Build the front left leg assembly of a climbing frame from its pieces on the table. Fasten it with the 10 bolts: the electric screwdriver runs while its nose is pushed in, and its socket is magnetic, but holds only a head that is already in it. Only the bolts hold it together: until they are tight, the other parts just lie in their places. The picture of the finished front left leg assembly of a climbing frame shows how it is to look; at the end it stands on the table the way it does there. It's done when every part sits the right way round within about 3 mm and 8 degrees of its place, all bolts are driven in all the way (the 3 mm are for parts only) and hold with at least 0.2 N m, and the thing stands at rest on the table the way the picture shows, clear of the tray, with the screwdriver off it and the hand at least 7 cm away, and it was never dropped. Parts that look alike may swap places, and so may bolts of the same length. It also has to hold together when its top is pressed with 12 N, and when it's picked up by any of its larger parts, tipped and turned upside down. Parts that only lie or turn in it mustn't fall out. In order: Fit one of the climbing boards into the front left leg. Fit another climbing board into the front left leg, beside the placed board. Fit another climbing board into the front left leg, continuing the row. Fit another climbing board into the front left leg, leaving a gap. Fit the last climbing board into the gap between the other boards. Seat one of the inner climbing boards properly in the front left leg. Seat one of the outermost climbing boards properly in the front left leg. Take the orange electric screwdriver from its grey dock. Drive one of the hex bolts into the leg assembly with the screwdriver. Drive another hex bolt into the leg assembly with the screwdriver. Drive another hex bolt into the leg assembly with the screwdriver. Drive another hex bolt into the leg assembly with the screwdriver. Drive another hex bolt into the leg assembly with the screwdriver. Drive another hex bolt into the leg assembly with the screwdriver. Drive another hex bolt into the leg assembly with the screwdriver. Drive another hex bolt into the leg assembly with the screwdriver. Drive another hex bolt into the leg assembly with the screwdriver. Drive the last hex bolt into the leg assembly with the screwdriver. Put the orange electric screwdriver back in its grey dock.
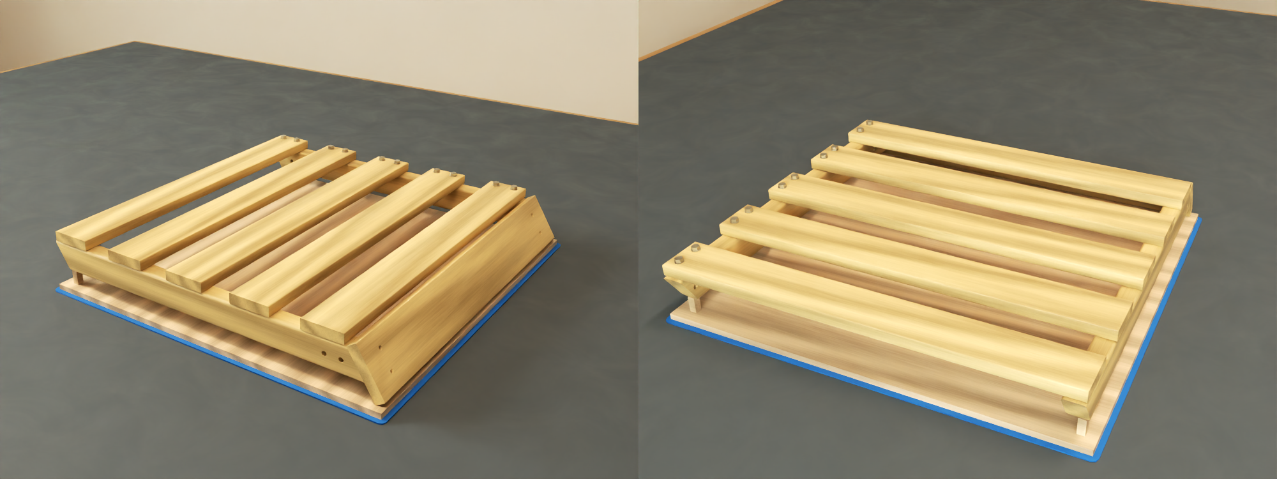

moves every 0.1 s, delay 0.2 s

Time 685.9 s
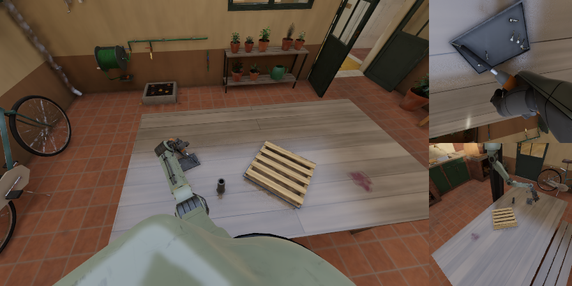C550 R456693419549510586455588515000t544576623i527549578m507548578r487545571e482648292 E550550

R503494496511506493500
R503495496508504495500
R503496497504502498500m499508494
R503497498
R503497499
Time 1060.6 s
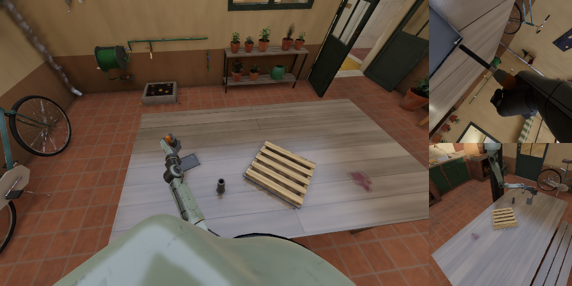C550 R450670404540505591409505540000t544576623i527549577m507548577r487545571e498664264 E550550

hold
R500501499
R500502500
R500503500
R501503500
R501504500
R500503500
R499502500
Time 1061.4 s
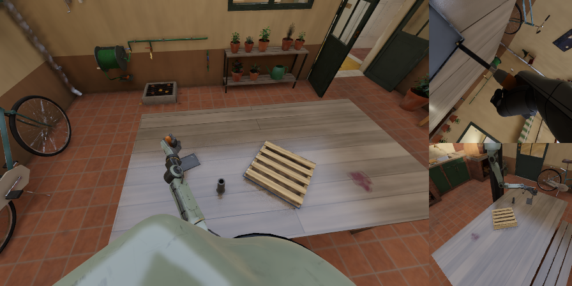C550 R450671404540505591409505540000t544576623i527549577m507548577r487545571e498664264 E550550

R499502500
R501501499499501500500r500501497
R502500499499502500500i501507493
R501500499500503501500
R501500499500504501500
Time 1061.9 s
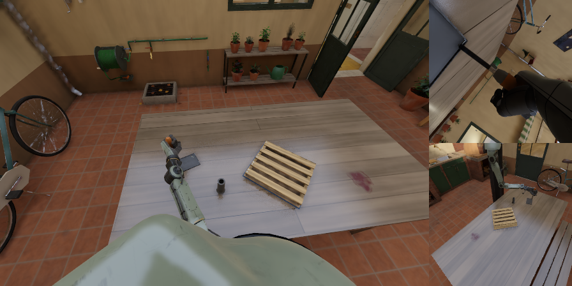C550 R451673404541506591409505541000t544576623i527549577m507548577r487545571e498664264 E550550

R502500498499505500500
R503500498499505500500
R502500498499505500500m499507495
R502500498500505500500
R502500498500505501500
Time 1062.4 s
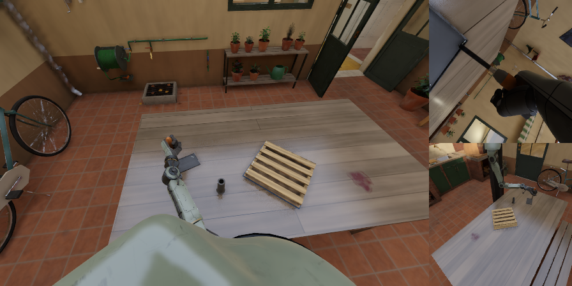C550 R452673403549506587413505548000t544576623i527549577m507548577r487545571e496664265 E550550

R503500498500505501500
R502500498500504500500
R500500499m500507496
R498500500
R497500500499499500500
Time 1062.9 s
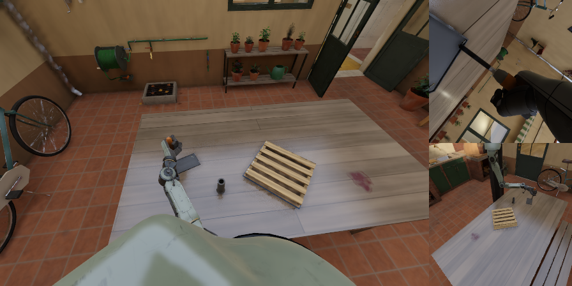C550 R454673402555505583417504555000t544576623i527549577m507548577r487545571e495663265 E550550

R497500500500498500500
R499499500
R500498500
R500496500
R500494500
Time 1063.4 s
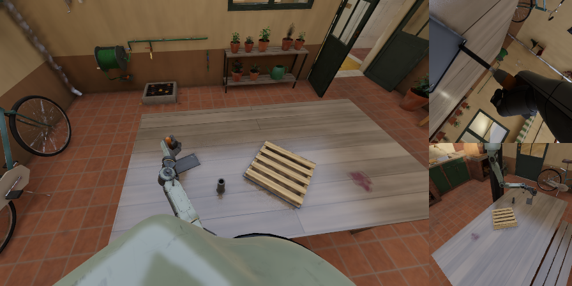C550 R452672402554505584416505554000t544576623i527549577m507548577r487545571e495663265 E550550

R500494499
R500496499
hold
R500499500m501507496r500502498
hold
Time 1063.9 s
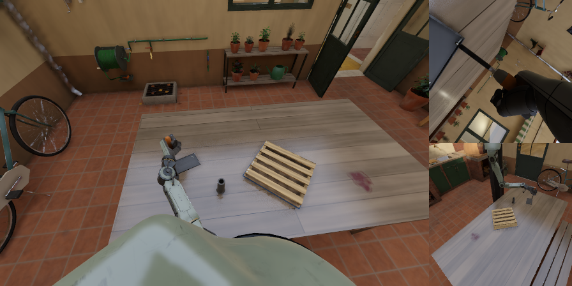C550 R452671402554505584416505554000t544576623i527549577m507548577r487545571e495663265 E550550

hold
hold
hold
hold
Rm499507496
hold
Rr499501498
R500499500499500501500
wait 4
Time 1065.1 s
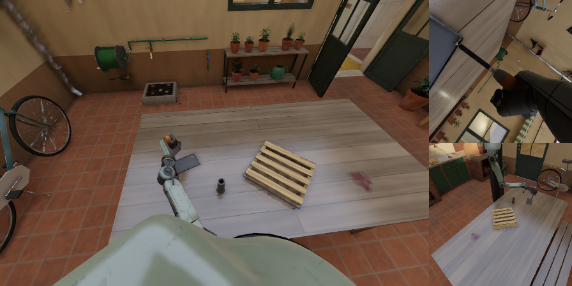C550 R452670402554505584416504554000t544576623i527549577m507548577r487545571e495663265 E550550

hold
hold
Rr501502497
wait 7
Rr499501498
Rm501507495
hold
hold
hold
Rm500507496
hold
hold
Rm499507496
hold
Rr500501497
hold
hold
R503501500498502503500r501502498
R508502501497504505500
R516504501495508509500i500508494
R522508501493512513500
R526511500491516517500
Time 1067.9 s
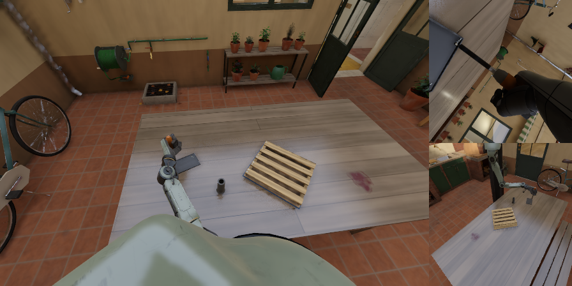C550 R454671403556509582417503556000t544576623i527549577m507548577r487545571e495663266 E550550

R529514498489519519500
R528516496489519520500r499501497
R526518493489519520500i501507493
R525519490488520520500m500507495
R524520488488520521500
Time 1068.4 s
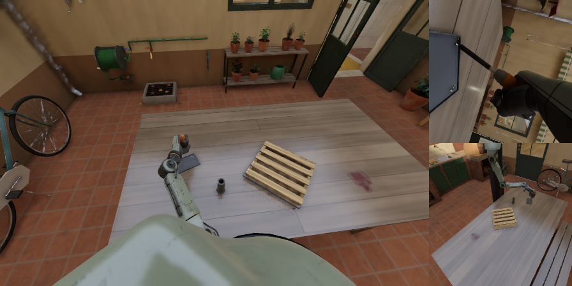C550 R470680401570541559439491578000t544576623i527550578m507548577r487545571e494662269 E550550

R520522486489519520500
R517523485489519520500
R512523483489519519500
R509521483490517517500
R506518485492514514500
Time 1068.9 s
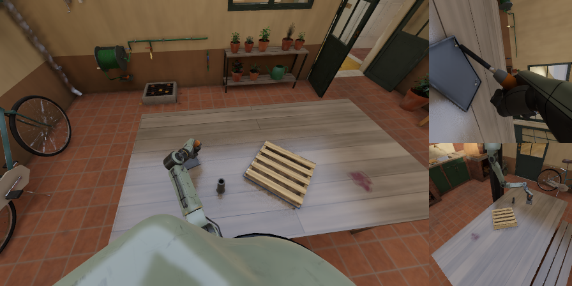C550 R482694393562575522475493596000t544576623i527549577m507548577r486545571e495661274 E550550

R504514490495510511500
R502510495497505506500
R502507498498502503500
R501503500
R500501500m501507496
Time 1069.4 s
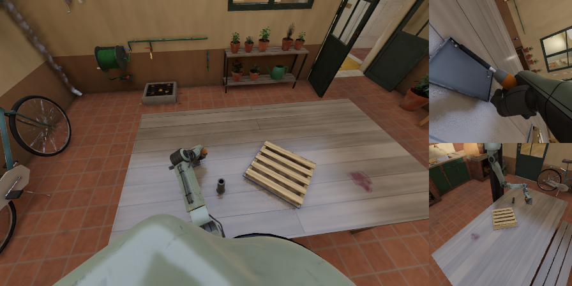C550 R485705385546589499498503600000t544576623i527549577m507548577r486545571e497660276 E550550

R500500500501500500500
hold
Rr501502498
Rm500507496
hold
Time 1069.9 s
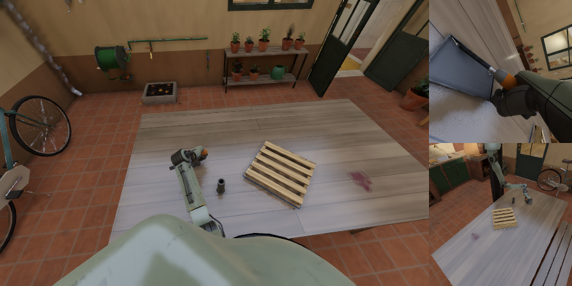C550 R485706385546589499498502600000t544576623i527549578m508548577r487545571e497660275 E550550

hold
hold
Rm499507495r499501497
hold
hold
hold
hold
Ri501507493
Rr500502498
hold
hold
hold
hold
hold
Rm500507496
hold
hold
Ri501507492
hold
hold
hold
hold
hold
hold
Ri501507493
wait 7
Ri500507493r500501497
hold
hold
hold
hold
hold
Rm501507496
hold
Ri501507493
hold
R499499499r500502498
R498500500m500507495
R497501500
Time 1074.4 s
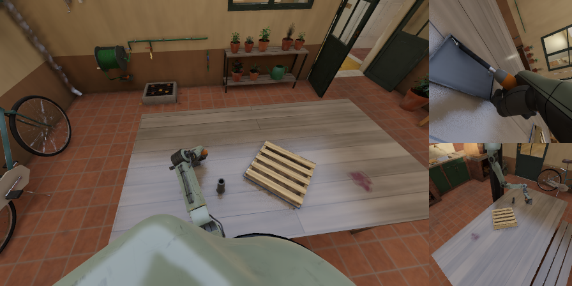C550 R485706385546589499498502600000t544576623i527549577m508548577r487545570e497660275 E550550

R497501501m499507495
R497501501
R498502500
R499502499
R499501499
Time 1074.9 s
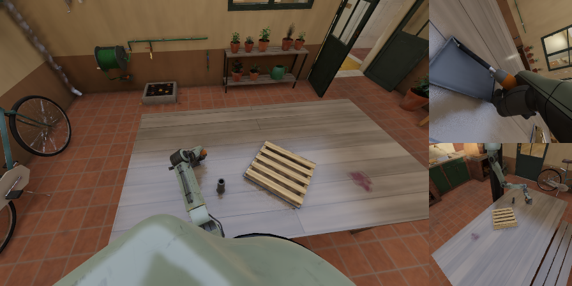C550 R484707385546589499498502600000t544576623i527549577m507548577r487545571e496660276 E550550

R499500498497502501500m500508496
R498499497494504501500
R497498495490506500500
R497497493486508500500
R497496492484509500500
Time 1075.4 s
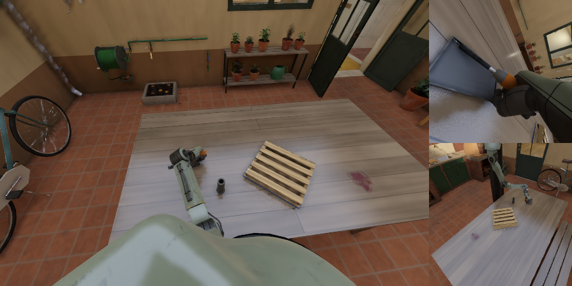C550 R483708384544589491503509600000t544576623i527549577m507548577r487545571e494658280 E550550

R497495492484509500500
R497495492484509500500
R497495492483509500500
R496494493483509501500
R495493494484508501500m500507495
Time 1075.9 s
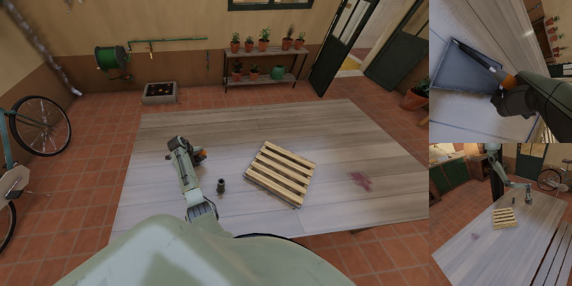C550 R482706378540583462518534593000t544576623i527549577m507548577r487545571e490651292 E550550

R496493495487507500500
R496494496490505500500
R497495498495502500500
hold
R497497500
